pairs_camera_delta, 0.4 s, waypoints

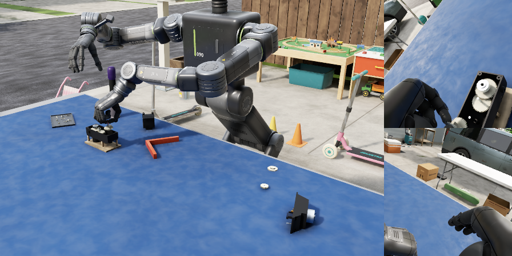R -378 -222 1533, 25 97 3, -42 14 -89, 96, tips 15 -12 123, 21 106 124, 4 106 125, -13 107 122, -28 104 102. L -314 -11 1530, 0 92 38, 97 -9 23, 0, tips 18 -36 106, 19 -53 108, 6 -44 66, -10 -42 59, -21 -40 53. Base. Camera 1423, 0 -93 -38

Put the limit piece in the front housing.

R: position x=+0 y=+0 z=+0 rotation rx=+0.0 ry=+0.0 rz=+0.1 thumb thumb_x=+0 thumb_y=+0 thumb_z=+0 index index_x=+0 index_y=+0 index_z=+0 middle middle_x=+0 middle_y=+0 middle_z=+0 ring ring_x=+0 ring_y=+0 ring_z=+0 little little_x=+0 little_y=+0 little_z=+0 | L: position x=+1 y=+11 z=+5 rotation rx=-0.8 ry=-8.4 rz=+0.3 thumb thumb_x=+0 thumb_y=-3 thumb_z=-1 index index_x=+0 index_y=+3 index_z=-2 middle middle_x=+0 middle_y=+0 middle_z=+0 ring ring_x=+0 ring_y=+0 ring_z=+0 little little_x=+0 little_y=+0 little_z=+0 | base forward=+0 left=+0 turn_left=+0.0
